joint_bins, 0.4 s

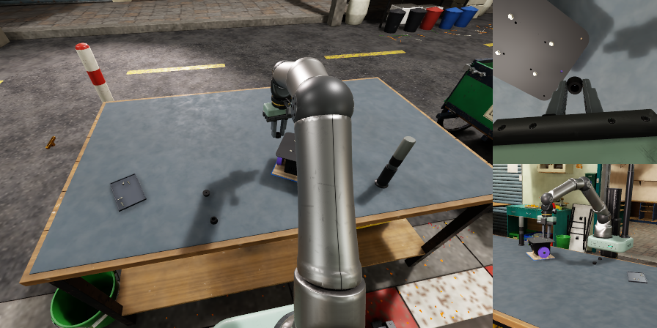R joints 10 43 1 69 -1 68 -15, 665 -105 159, -1 -1 -100, -11 99 -1, 23. Torso joints 441. Base. Camera 12 135 694, 69 -13 -71, -18 -98 0

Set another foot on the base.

136 162 115 69 141 153 174 2 128 128 128 128
